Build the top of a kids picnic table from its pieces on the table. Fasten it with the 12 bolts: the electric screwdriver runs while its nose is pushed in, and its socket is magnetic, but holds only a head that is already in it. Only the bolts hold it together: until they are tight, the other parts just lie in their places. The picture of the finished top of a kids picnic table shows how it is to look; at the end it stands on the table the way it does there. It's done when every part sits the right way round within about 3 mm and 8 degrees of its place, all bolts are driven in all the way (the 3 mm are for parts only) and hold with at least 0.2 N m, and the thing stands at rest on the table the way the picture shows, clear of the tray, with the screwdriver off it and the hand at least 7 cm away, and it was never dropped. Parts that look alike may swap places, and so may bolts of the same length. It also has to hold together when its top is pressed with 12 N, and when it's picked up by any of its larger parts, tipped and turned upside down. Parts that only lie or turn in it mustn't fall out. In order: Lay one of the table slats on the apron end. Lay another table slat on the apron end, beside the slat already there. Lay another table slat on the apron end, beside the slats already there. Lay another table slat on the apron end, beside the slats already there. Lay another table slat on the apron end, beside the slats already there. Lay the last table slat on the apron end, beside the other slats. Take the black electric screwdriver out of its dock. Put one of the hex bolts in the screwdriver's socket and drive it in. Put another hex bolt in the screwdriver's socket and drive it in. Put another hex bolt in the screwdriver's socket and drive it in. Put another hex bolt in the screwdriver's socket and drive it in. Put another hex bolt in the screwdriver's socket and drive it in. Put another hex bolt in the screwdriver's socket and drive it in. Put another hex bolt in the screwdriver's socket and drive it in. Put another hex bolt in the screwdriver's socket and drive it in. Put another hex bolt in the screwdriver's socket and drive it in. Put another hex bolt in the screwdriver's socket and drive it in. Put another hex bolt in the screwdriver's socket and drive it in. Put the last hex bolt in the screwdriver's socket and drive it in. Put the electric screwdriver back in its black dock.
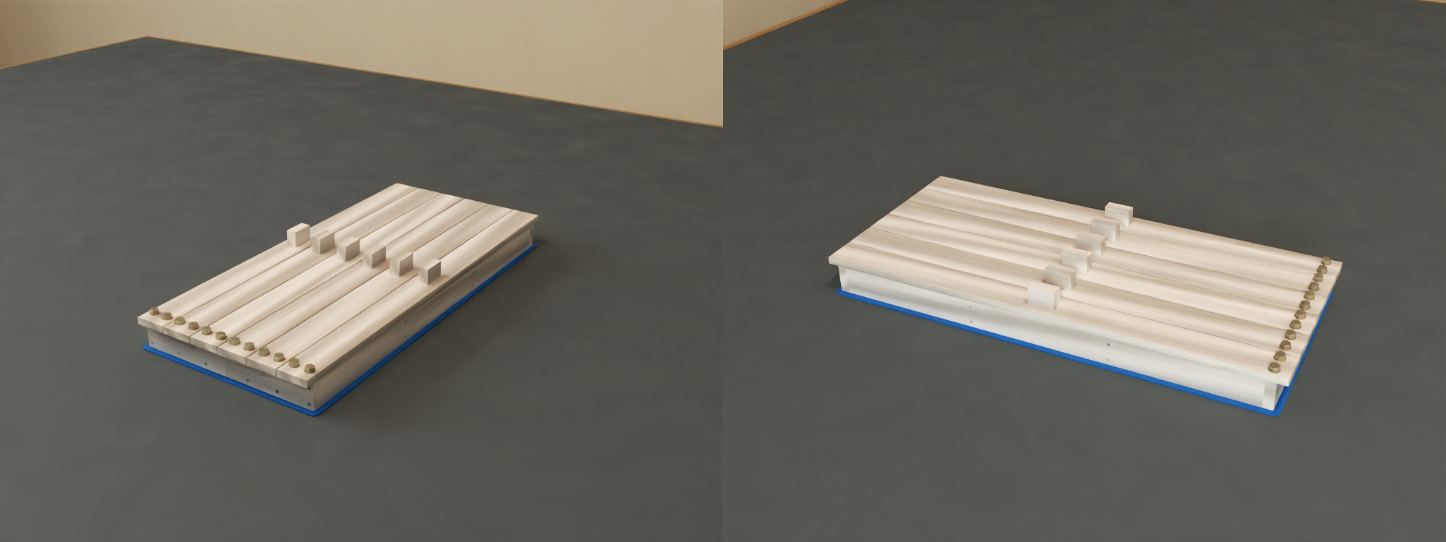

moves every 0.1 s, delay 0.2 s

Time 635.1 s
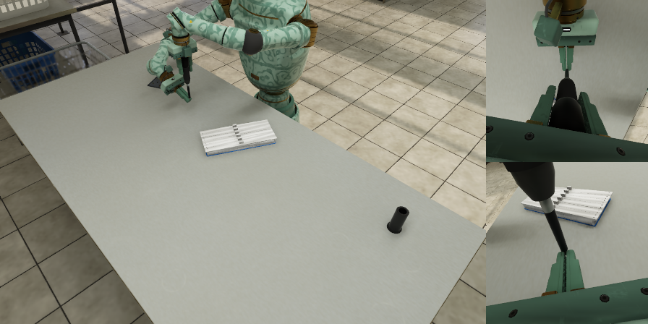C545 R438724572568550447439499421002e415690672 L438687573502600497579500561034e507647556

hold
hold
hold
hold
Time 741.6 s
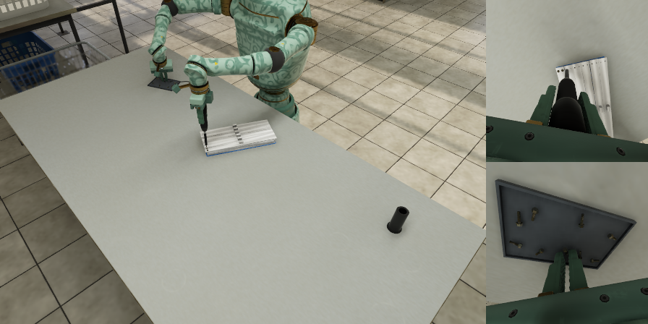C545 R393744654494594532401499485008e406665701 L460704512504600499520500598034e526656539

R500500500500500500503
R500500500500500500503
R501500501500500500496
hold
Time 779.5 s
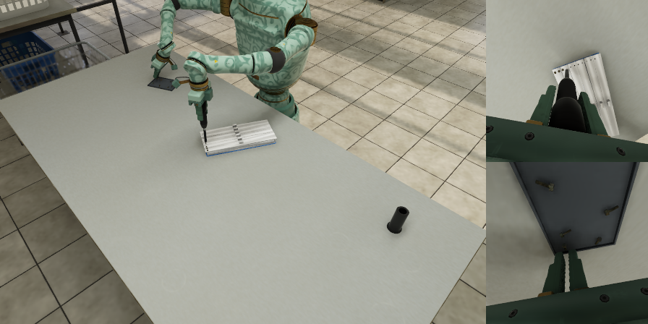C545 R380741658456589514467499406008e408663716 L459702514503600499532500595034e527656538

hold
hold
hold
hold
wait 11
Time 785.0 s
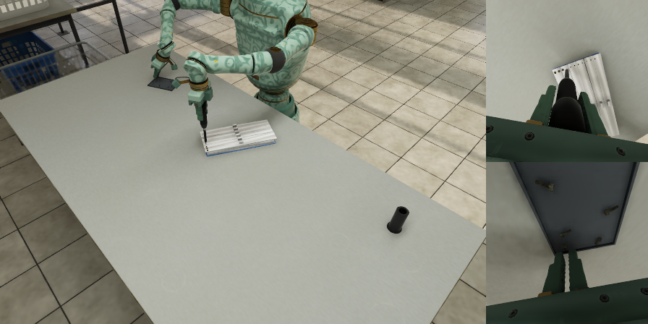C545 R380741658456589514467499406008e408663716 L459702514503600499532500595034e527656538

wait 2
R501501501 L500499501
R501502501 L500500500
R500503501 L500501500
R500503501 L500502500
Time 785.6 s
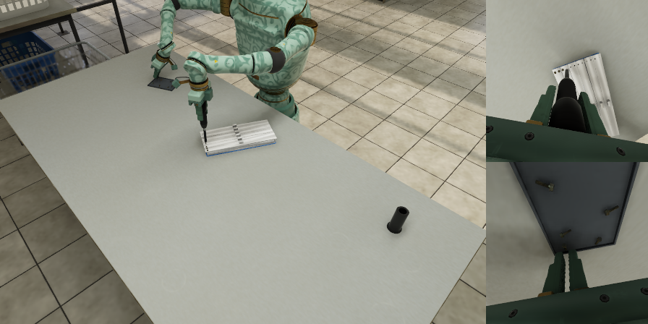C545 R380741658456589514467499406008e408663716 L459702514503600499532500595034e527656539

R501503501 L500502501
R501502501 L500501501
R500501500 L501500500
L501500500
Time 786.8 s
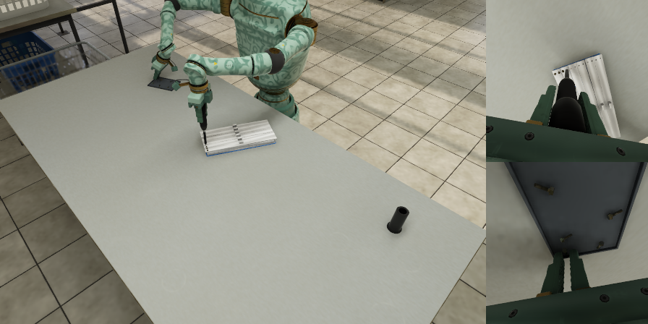C545 R380743658456589514467499406010e408664715 L459704514503600499532500595034e526657539

hold
R501500501500500500495
hold
hold
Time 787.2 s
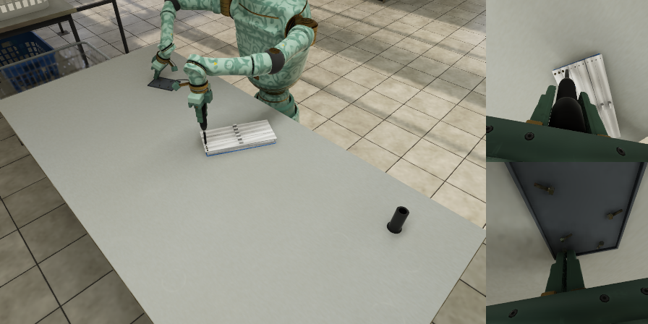C545 R380743658456589514467499406003e408664715 L459704514503600499532500595034e526657539

R500500500
hold
hold
hold
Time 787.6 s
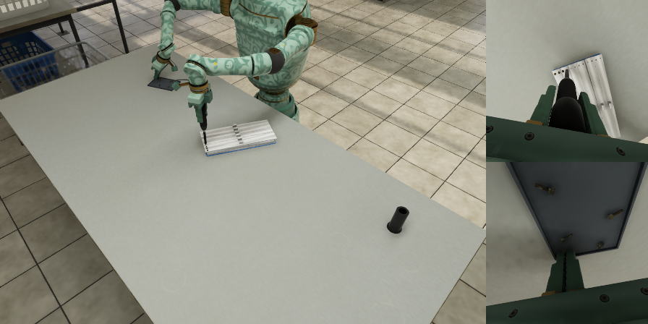C545 R380743658456589514467499406002e408664715 L459704514503600499532500595034e526657539

hold
hold
hold
hold
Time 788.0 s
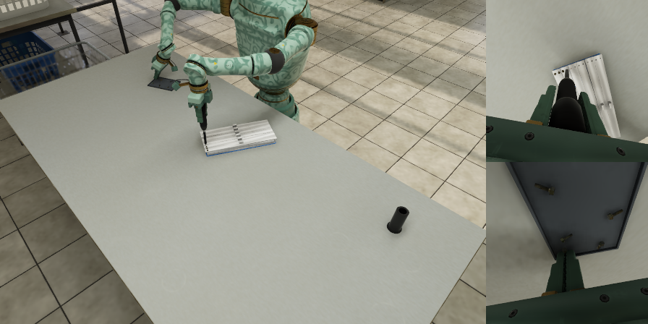C545 R380743658457589515467499406002e408664715 L459704514504600499532500595034e526657539

hold
hold
hold
hold
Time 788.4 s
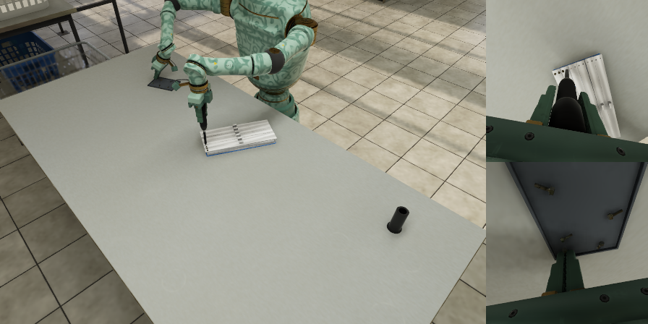C545 R380743658457589515467499406002e408664715 L459704514504600499532500595034e526657539

hold
hold
hold
hold
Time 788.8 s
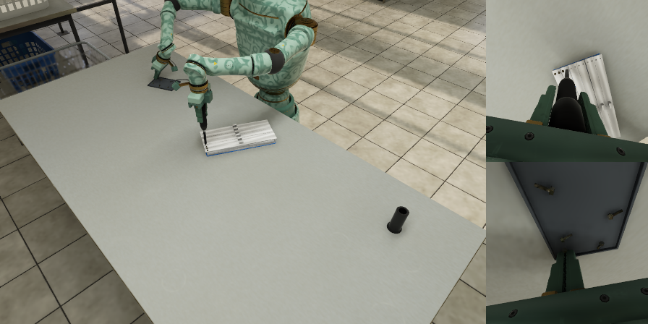C545 R380743658457589515467499406002e408664715 L459704514503600499532500595034e526657539

hold
hold
hold
hold
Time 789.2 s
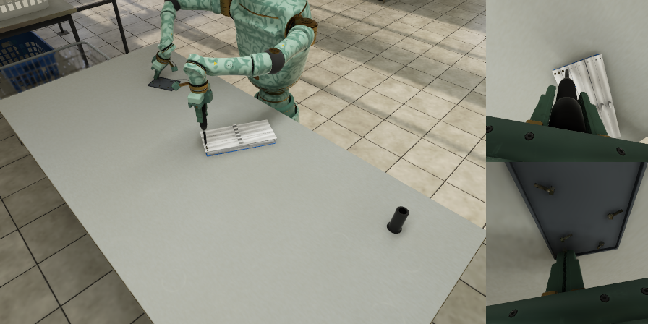C545 R380743658457589515467499406002e408664715 L459704514503600499532500595034e526657539

hold
hold
hold
hold
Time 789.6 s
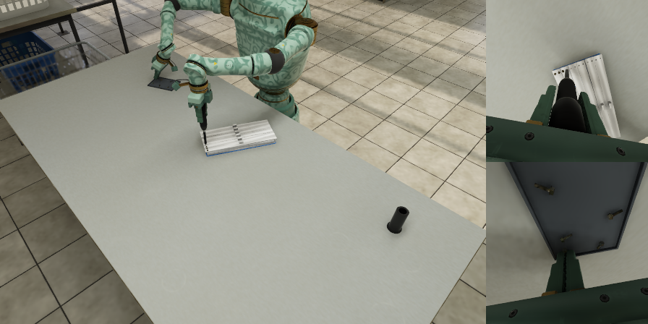C545 R380743658457589515467499406002e408664715 L459704514503600499532500595034e526657539

hold
R500499501 L501499500
R500496501 L501500500
R501491500 L501501500
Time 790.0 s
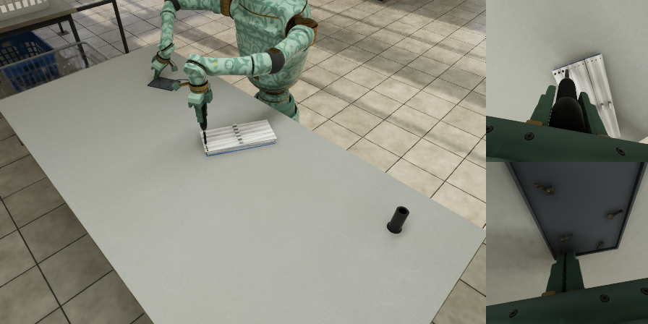C545 R380743658457589515467499406002e408664715 L459704514503600499532500595034e526657539

R503485498499500499500 L501501500
R506482494498501497500 L501501500
R510483487498502494500
R517487478497503490500 L501500500499500500500
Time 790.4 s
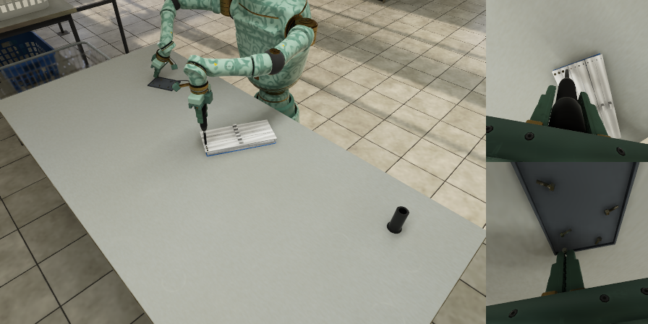C545 R380740658457589514467499406002e409662716 L459705514503600499532500595034e526658539

R524491467494503485500e495495480 L501501500
R530494459492504482500 L501503500
R533495455491505480500 L500504499
R534495455491505479500 L500505499
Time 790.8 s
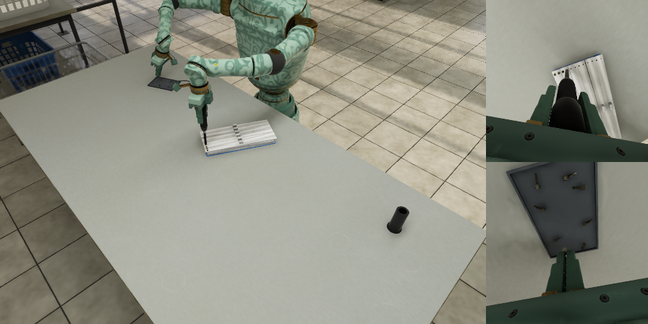C545 R387735649471595510464499407002e407660711 L459705514503600499532500595034e527658538

R532495456491504480500
R531494456491504481500 L501504500
R532493454490505480500
R533493452489505480500
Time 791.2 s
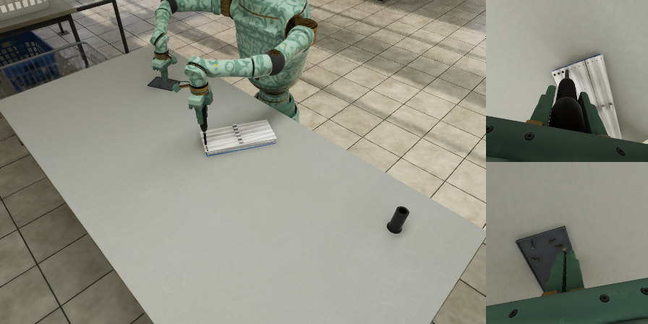C545 R401733630499600499457499410002e406662700 L459706514503600499532500595034e527659538

R532493451488505480500
R532493451488505480500 L500504500
R532493452488505481500
R533492452487506481500
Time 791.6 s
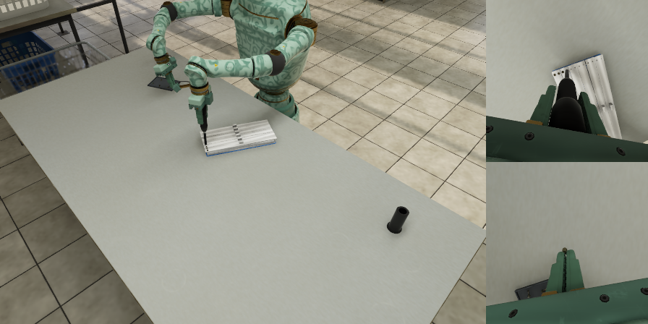C545 R414730610527595484451499413002e406668690 L459706514503600499532500595034e527659538

R533492451487506481500
R530492454487505482500
R526494459488505484500 L500504499
R521496466490504487500
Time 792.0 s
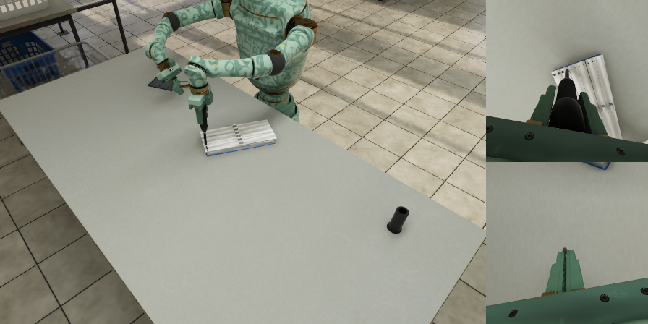C545 R428726589550579465444499417002e409677679 L459706514503600498532500595034e527659538

R514497476493503491500
R509498485496502494500
R504499493 L501504500
hold
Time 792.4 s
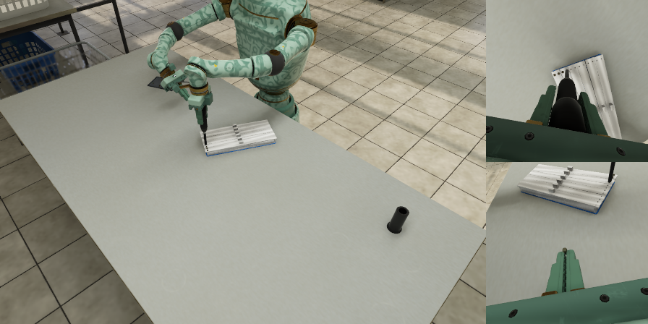C545 R438723574562562452440499420002e414686671 L459706514503600499532500595034e526659538

hold
hold
L500504500
hold
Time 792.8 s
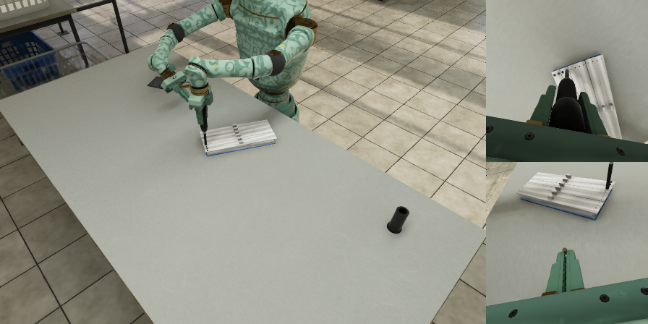C545 R438723573563560451439499421002e414686671 L459706514503600499532500595034e527659538

L500505500
L501505499
hold
hold
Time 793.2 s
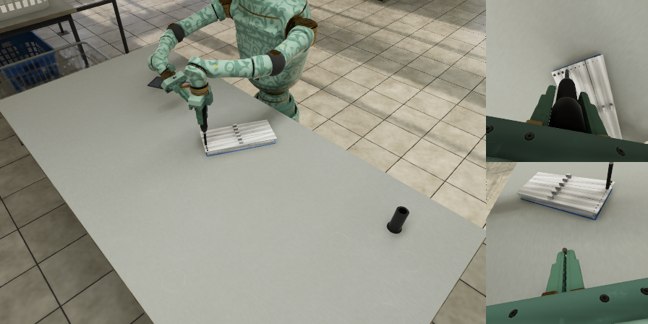C545 R438723573563560451439499421002e414686671 L459707514503600498532500595034e527659538

hold
L500504500
hold
hold
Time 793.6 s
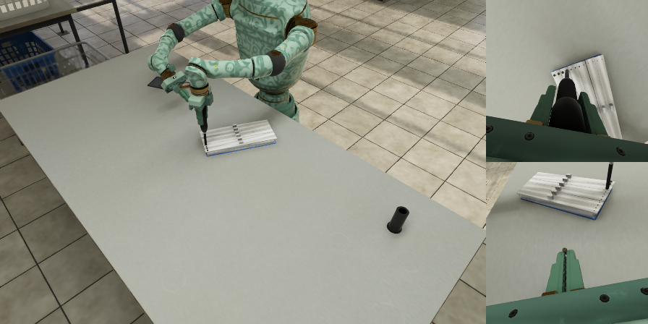C545 R438724573563560451439499421002e414686671 L459707514503600499532500595034e527659538

hold
hold
hold
hold
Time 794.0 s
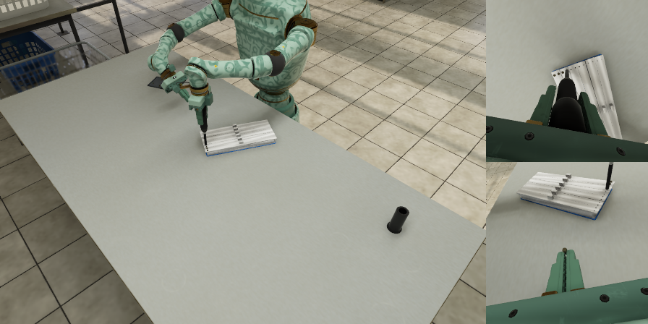C545 R438724573563560451439499421002e414686671 L459707514503600499532500595034e527659538

hold
hold
hold
hold
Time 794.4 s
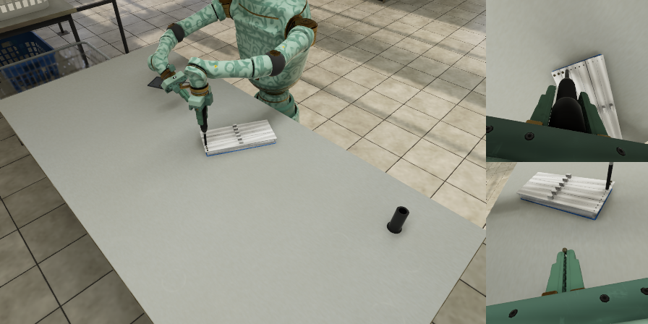C545 R438724573563560451439499421002e414686671 L459707514503600499532500595034e527659538

hold
hold
hold
hold
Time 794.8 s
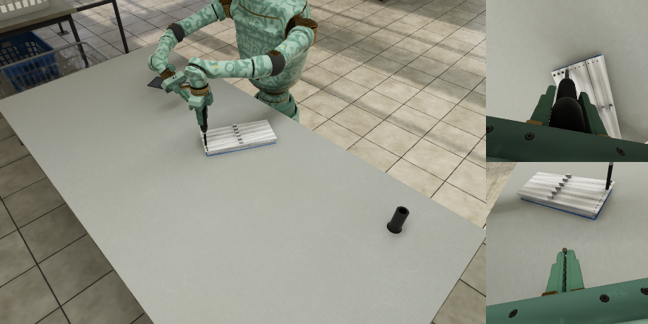C545 R438723573563560451439499421002e414686671 L459707514503600499531500595034e527659538

hold
hold
hold
hold
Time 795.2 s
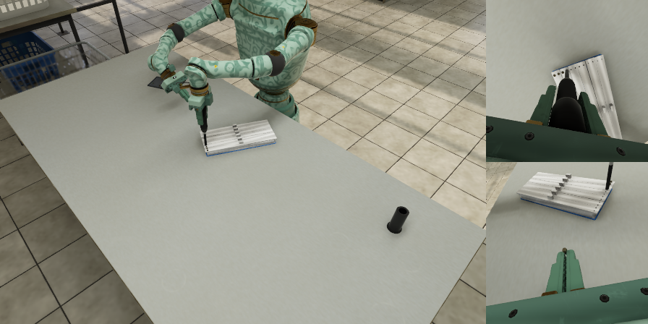C545 R438723573563560451439499421002e414686671 L459707514503600499532500595034e527659538

hold
hold
L501501500500498500500
L501499500500497500500
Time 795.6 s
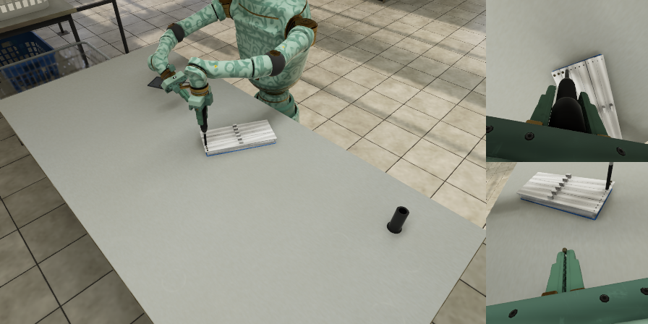C545 R438724573563560451439499421002e414686671 L459707514503600499532500595034e527659538

L501498500500496500500
L501498500500497500500
L501497500500498500500
L501495500
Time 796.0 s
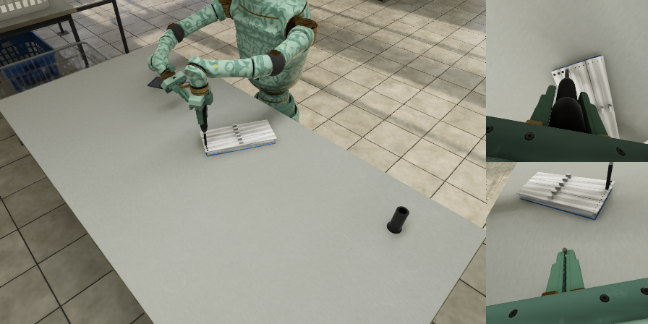C545 R438724573563560451439499421002e414686671 L459706514503600499528500596034e527659538

L500492500
L500490501
L500489501
L500488501
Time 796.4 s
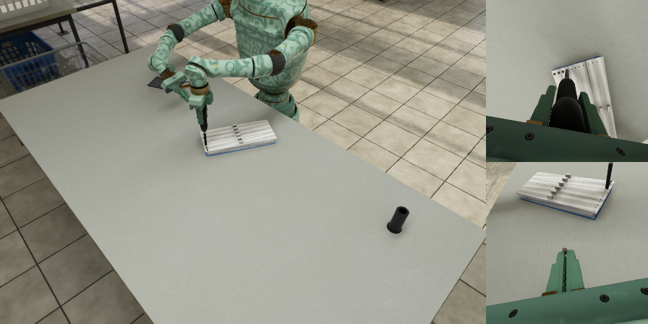C545 R438724573563560451439499421002e414686671 L459704514503600499527500596034e527658538

L501485501
L501484501
L501490501
hold
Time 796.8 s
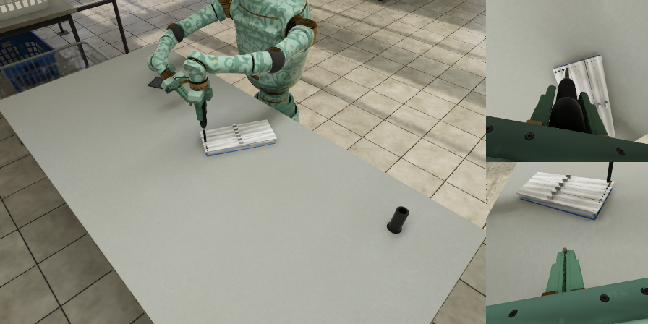C545 R438724573563560451439499421002e414686671 L459700514503600499527500596034e526656538

hold
hold
hold
hold
